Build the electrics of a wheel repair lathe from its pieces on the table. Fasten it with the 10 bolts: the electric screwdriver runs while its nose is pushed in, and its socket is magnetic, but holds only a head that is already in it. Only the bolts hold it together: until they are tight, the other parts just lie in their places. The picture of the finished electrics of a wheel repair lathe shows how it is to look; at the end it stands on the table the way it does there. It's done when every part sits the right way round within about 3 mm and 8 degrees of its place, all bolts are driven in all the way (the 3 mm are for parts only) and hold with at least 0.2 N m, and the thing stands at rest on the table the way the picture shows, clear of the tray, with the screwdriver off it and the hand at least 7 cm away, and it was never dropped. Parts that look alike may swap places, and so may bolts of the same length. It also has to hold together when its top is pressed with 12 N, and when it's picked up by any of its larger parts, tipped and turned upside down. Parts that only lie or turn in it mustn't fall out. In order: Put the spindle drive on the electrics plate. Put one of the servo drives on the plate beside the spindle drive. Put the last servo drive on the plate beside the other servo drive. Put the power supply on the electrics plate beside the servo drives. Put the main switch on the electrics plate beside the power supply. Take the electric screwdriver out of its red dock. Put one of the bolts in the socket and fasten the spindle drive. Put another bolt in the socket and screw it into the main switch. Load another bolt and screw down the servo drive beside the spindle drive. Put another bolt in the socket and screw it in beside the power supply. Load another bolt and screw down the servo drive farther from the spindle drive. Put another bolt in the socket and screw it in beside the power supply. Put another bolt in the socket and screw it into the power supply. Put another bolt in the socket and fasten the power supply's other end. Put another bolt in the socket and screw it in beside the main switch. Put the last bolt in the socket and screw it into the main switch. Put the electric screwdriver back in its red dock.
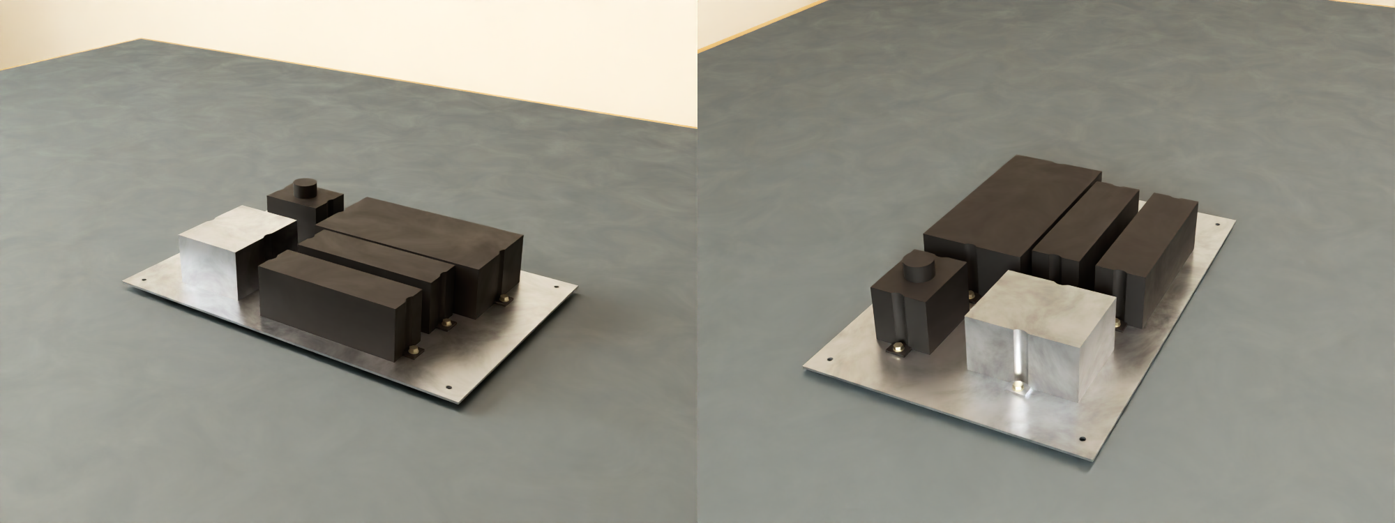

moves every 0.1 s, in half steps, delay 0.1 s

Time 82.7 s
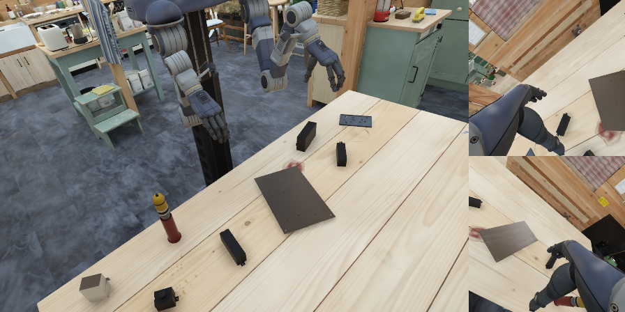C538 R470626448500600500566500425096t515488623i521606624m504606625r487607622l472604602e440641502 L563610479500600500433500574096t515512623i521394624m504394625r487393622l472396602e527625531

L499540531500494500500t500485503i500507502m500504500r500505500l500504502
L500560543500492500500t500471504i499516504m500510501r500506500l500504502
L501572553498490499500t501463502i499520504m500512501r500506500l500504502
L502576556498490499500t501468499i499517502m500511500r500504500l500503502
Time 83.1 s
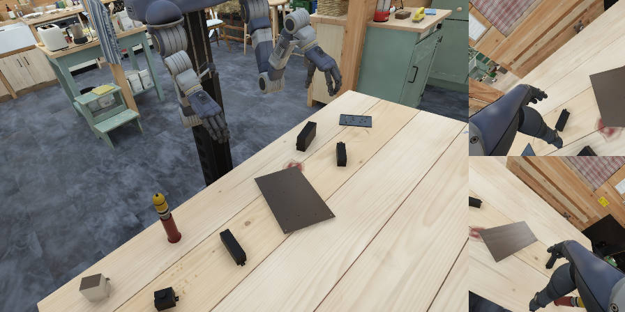C538 R470626448500600500566500425096t515488623i521606624m504606625r487607622l472604602e440641502 L563620486500600500430500571071t515490628i521406628m504402626r488400622l472400605e523634544

L501578553500490500500t501477496i500513500m500507500r500503500
L501578553500490500500t499517498i501503497m500510500r500515500l501508503
L501578558500488500500t499525499i501492497m500505500r500511500l501510503
L501576558500488500500t499528499i501488497m500498499r500503500l500504501
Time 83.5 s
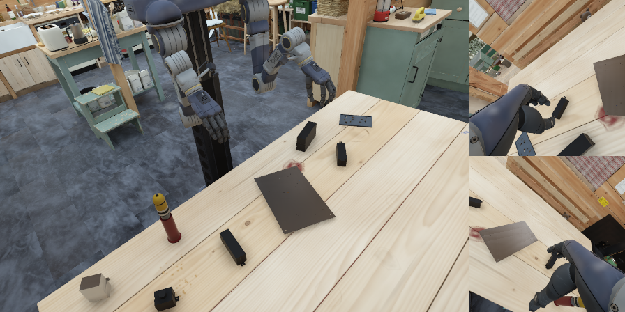C538 R470626448500600500566500425096t515488623i521606624m504606625r487607622l472604602e440641502 L564637497501600500424501565043t515476626i521422627m504414626r488411622l472407608e516640567

L502576556500490500500l500501501
L503578554500490500500
L504578553500490500500
R499500502 L501570546500490500500l500499500
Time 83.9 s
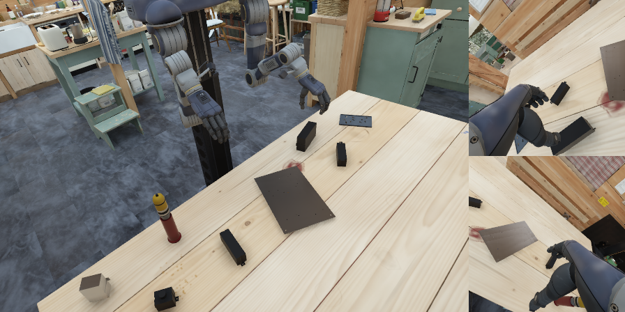C538 R470626448500600500566500425096t515488623i521606624m504606625r487607622l472604602e440641502 L564655509500600500419500559070t515496625i521411625m504410625r488410622l472410609e509639588

L500558540500492500500
L499544531500494500500
L497532522
L497522515500498500500
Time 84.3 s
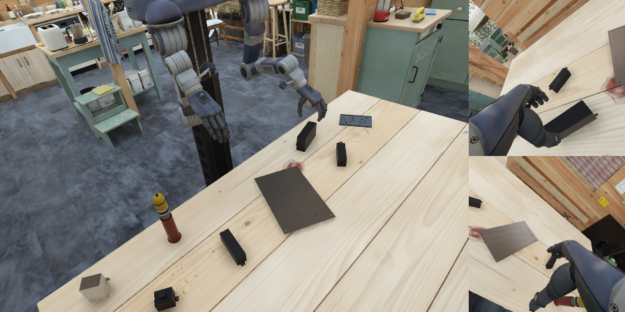C538 R470626448500600500566500425096t515488623i521606624m504606625r487607622l472604602e440641502 L564667517500600500416500555071t515496624i521410625m504410625r488410622l472409609e505636598

L498514511
L500508507500498500500
L499504504
L498502503
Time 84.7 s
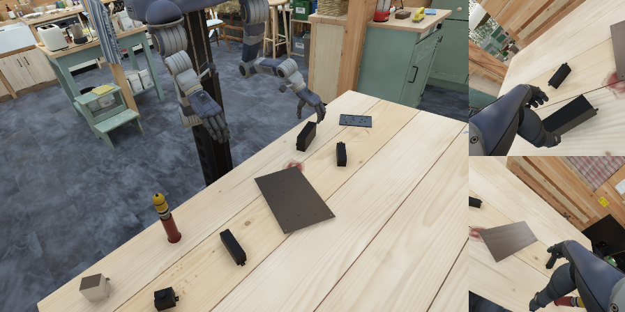C538 R470626448500600500566500425096t515488623i521606624m504606625r487607622l472604602e440641502 L564670519500600500416500554071t515496624i521410625m504410625r488410622l472409609e505636600

hold
hold
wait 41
L499500502
L499520502
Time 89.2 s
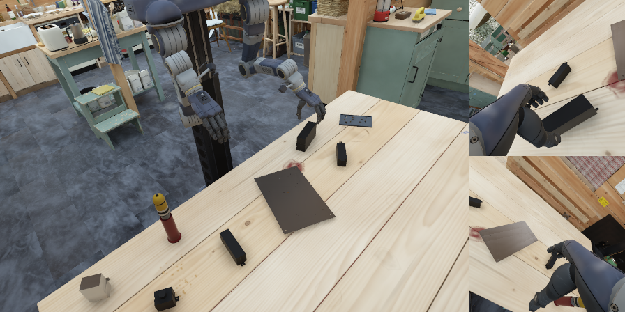C538 R470626448500600500566500425096t515488623i521606624m504606625r487607622l472604602e440641502 L564670519500600500416500554071t515496624i521410625m504410625r488410622l472409609e505636600

L498546503
L496554502
L497546501
L497536501
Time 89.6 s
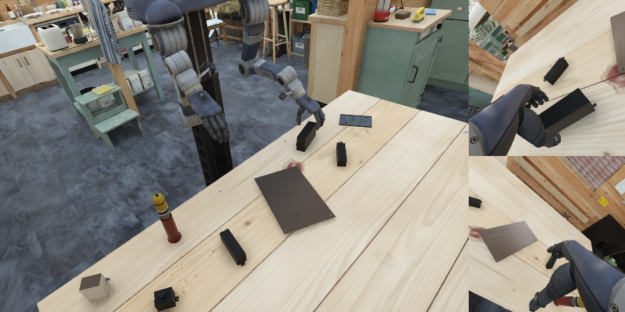C538 R470626448500600500566500425096t515488623i521606624m504606625r487607622l472604602e440641502 L564679519500600500416500554071t515496624i521410625m504410625r488410622l472409609e504635602

L497530501
L497518501
hold
L499500502
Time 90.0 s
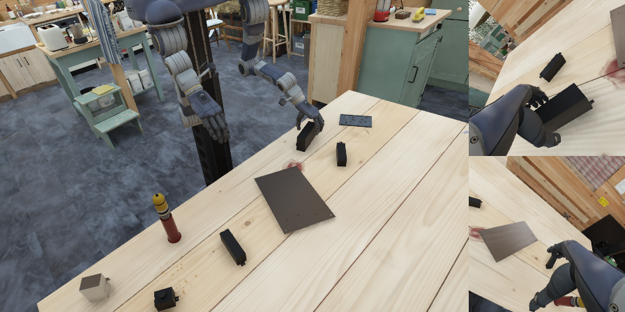C538 R470626448500600500566500425096t515488623i521606624m504606625r487607622l472604602e440641502 L564685519500600500416500553071t515496624i521410625m504410625r488410622l472409609e504635602

Lt500498500i500504500m500503500r500502500l500502500
Lt500489500i500512500m500511500r500511500l500511500
Lt500488500i500513500m500512500r500512500l500511500
Lt500489500i500512500m500512500r500512500l500508499
Lt500490500i500512500m500512500r500512500l500509499
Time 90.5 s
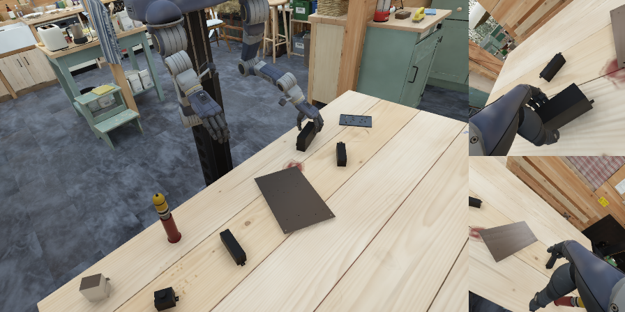C538 R470626448500600500566500425096t515488623i521606624m504606625r487607622l472604602e440641502 L564685519500600500416500553050t515486625i521422625m504421625r488421622l473421609e504635602

Lt500491500i500511500m500512500r500512500l500512500
Lt500490500i500498500m500501500r500505500l500506500
Lt500497499i500501499m500500499l500503500
Lt502484496i499508498m500503498r500503499
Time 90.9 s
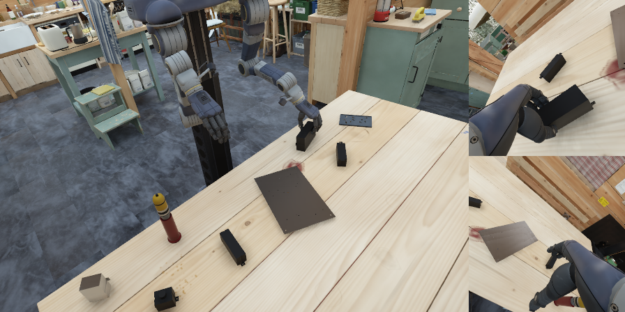C538 R470626448500600500566500425096t515488623i521606624m504606625r487607622l472604602e440641502 L564684519500600500416500554036t515480625i521429626m504429626r487430622l472431609e504635602

Lt503473491i499516496m500509497r500506498
Lt503468489i499517495m500510497l500502500
Lt503468489i499519495m500511497l500503500
hold
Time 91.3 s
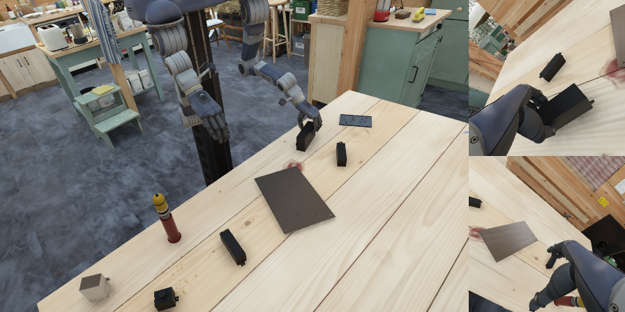C538 R470626448500600500566500425096t515488623i521606624m504606625r487607622l472604602e440641502 L564685519500600500416500554033t515477624i520430625m504429625r487430622l472431609e504635602

Lr501505499
Ll501503500
hold
Lt502468489
Li500518495
hold
hold
hold
hold
hold
hold
hold
hold
Lt501468489
hold
hold
hold
hold
hold
Lm501510498
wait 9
Lt500468489
hold
hold
hold
Lm501510497
hold
hold
hold
L499490502
L499476502
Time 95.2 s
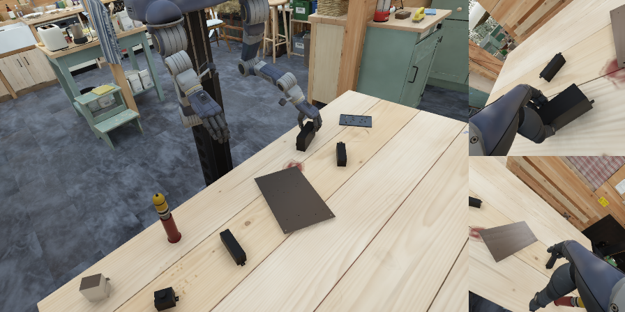C538 R470626448500600500566500425096t515488623i521606624m504606625r487607622l472604602e440641502 L564685519500600500416500554033t515478624i521430625m504430626r487430622l472431609e504635602

L500458500i500518495
L498444499
L498442499
L498452499
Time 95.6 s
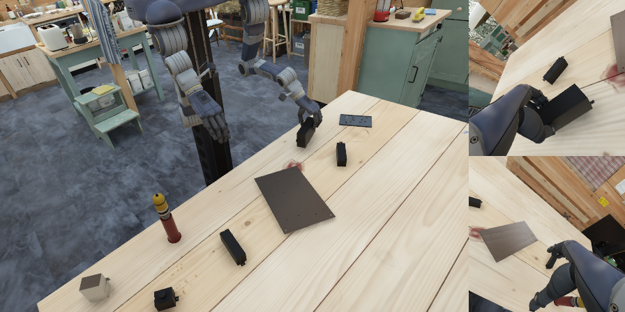C538 R470626448500600500566500425096t515488623i521606624m504606625r487607622l472604602e440641502 L564676519500600500416500554033t515478624i521430625m505430626r488430622l473431609e504635601

L498462499
L499472502
L499480502
L500486500
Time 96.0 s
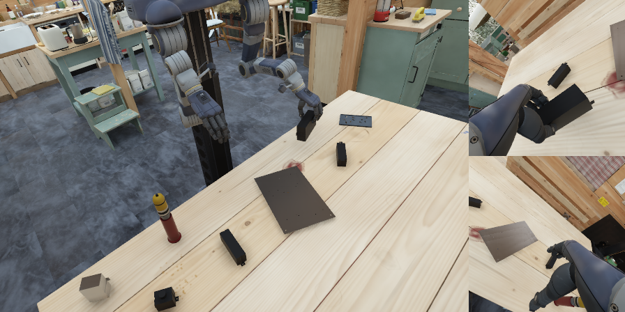C538 R470626448500600500566500425096t515488623i521606624m504606625r487607622l472604602e440641502 L564669519500600500416500554033t515478624i521430625m505430626r488430622l473431609e504636600

L500488500
hold
L499494502
hold
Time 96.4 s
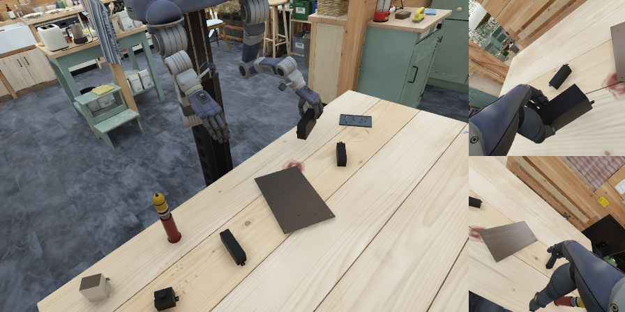C538 R470626448500600500566500425096t515488623i521606624m504606625r487607622l472604602e440641502 L564667519500600500416500554033t515478624i521430625m505430626r488430622l473431609e505636599

Ll500503499
hold
hold
Ll500502500
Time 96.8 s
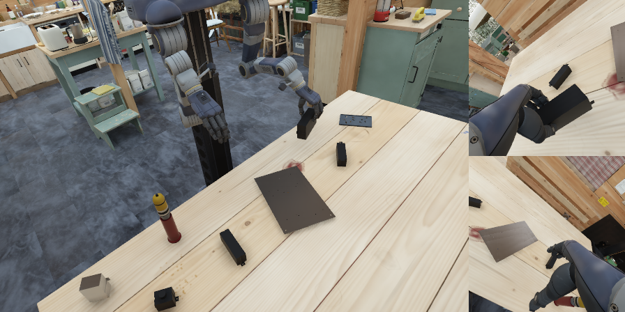C538 R470626448500600500566500425096t515488623i521606624m504606625r487607622l472604602e440641502 L564667519500600500416500554033t515478624i521430625m504430625r488430622l473431609e505636599

hold
hold
hold
hold
Lm500510496
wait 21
Lt499468489
hold
R511506502504500498500 L496496495496502495500
R533516505509502494500 L488494485493508486500e506492523
R555526507514504493500 L482492476490512479500
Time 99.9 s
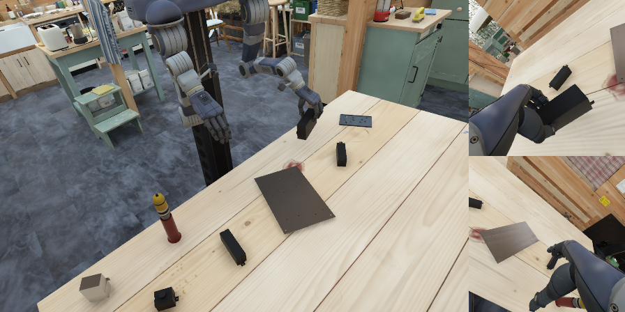C538 R474628448502600504566502425096t515488623i521606624m504606625r487607622l472604602e440641503 L563667517505600498417505556033t515478624i521430625m504430625r488430622l473431609e505635601

R569530507518504490500 L478490469489516473500
R577532507520504487500 L475490465488518471500
R578534508522504488500 L475492465486520470500m500509497
R579534511522504488500 L476492467485520471500
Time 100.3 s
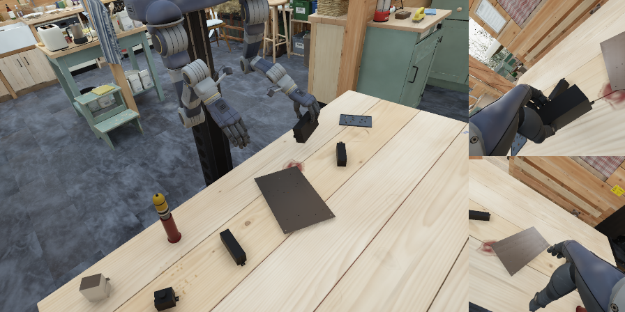C538 R490635450509598519564509424096t515488623i521606624m504606625r487607622l472604602e440641502 L559666509525596487429527564033t515478624i521430625m504430625r488430622l473431609e506633608

R577532510520504487500 L473492468487520472500
R578532508520504487500 L474492466486518470500
R582532506520504487500 L474494466486518470500
R582532506520506487500 L474492466486520470500
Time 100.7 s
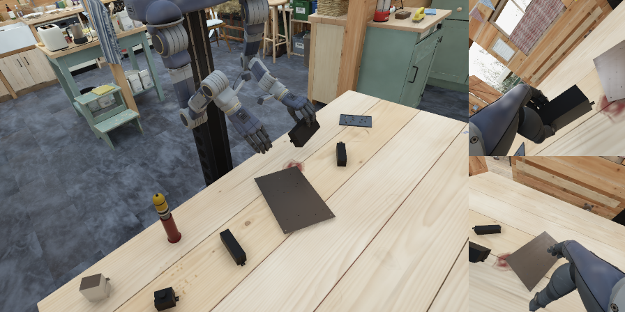C538 R509643452518592534563516424096t515488623i521606624m504606625r487607622l472604602e443640500 L555664501543586474447548570033t514478624i521430625m504430625r488430622l473431609e506631611

R578532508520506487500 L476492467486520470500t500467489
R570530510520504487500 L476492467488518471500i499517495e517502497
R558526507517504489500 L477494466488518471500
R544522505513504492500 L477494466486520470500t501467489
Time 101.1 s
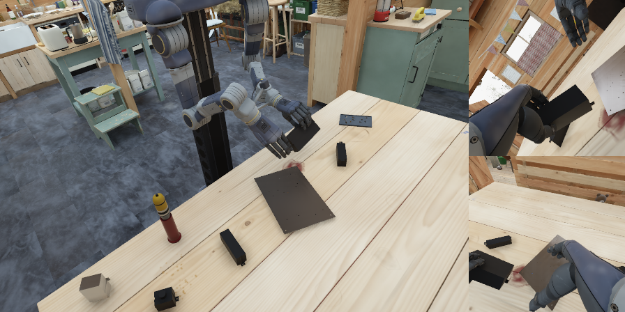C538 R525649454527584547562523425096t515488623i521606624m504606625r487607622l472604602e446640498 L550663492556572459470564571033t514478624i521430625m504430625r488430622l473431609e509632610

R532516506509502494500 L479496467486520470500
R521510504506502494500 L479492467486520470500
R513506502 L479492467486520470500
R509502501501500498500 L480494465486518470500
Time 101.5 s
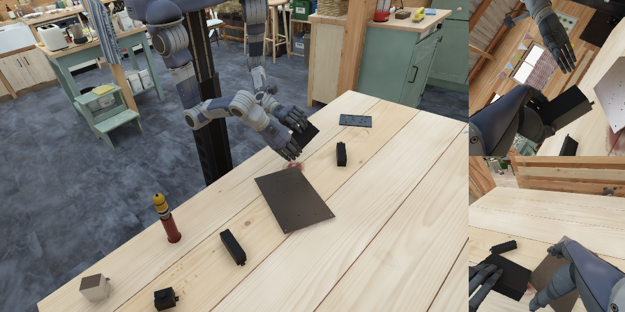C538 R531652455530580551562524425096t515488623i521606624m504606625r487607622l472604602e448639497 L546662484563553444497574567033t514478624i521431625m504430625r488430622l473431609e515633607

R504500501501500498500 L480494465486518470500
R502500501 L482494469487518472500
L483496475489516476500
L486496481490512482500
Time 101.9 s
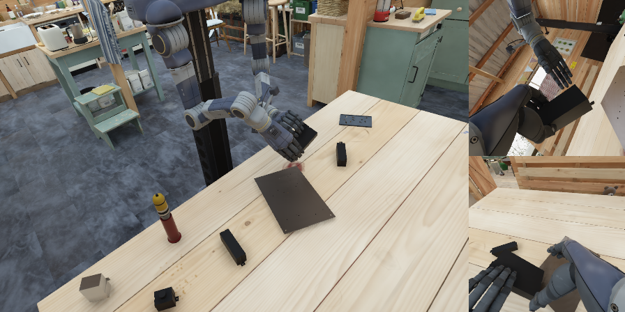C538 R532652455531580552562525425096t515488623i521606624m504606625r487607622l472604602e448639497 L542661476564535432521578559033t514478624i521431625m504430625r488430622l473431609e519636601

L490496486494508487500
L491498492497506491500l499503500
L494496494497504493500
L495498497498502496500
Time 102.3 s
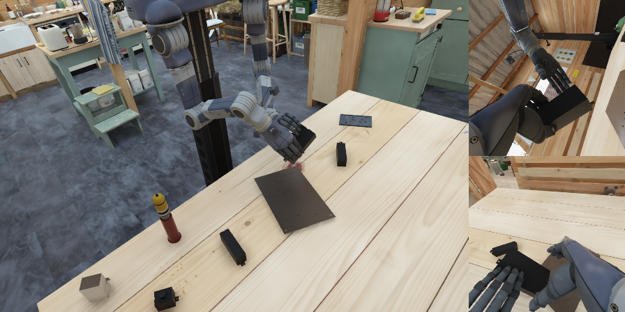C538 R532652455531580552562524425096t515488623i521606624m504606625r487607622l472604602e448639497 L541660474563528428530578555033t514478624i521431625m504430625r488430622l472432609e520637598

L498496499497502498500l500503499
Ll501504499
Lr500504499
Ll500503500
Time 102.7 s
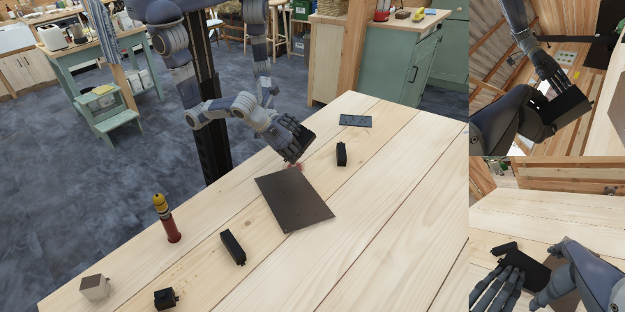C538 R532652455531580552562524425096t515488623i521606624m504606625r487607622l472604602e448639497 L541660473563526427531578554033t515478624i521431625m504430625r487431622l472432609e520637598

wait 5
Ll501503500
L497498501
hold
hold
hold
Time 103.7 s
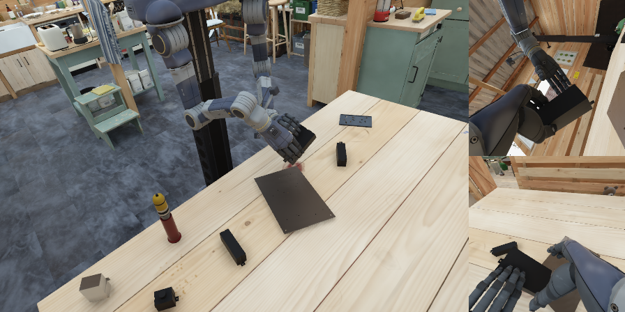C538 R532652455531580552562524425096t515488623i521606624m504606625r487607622l472604602e448639497 L541660473563526427531578554033t515478624i521431625m504430625r487431622l472432609e520637597

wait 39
Lm500508498
hold
hold
Ll500504499
Lt500467489
hold
R499500504
R507518514
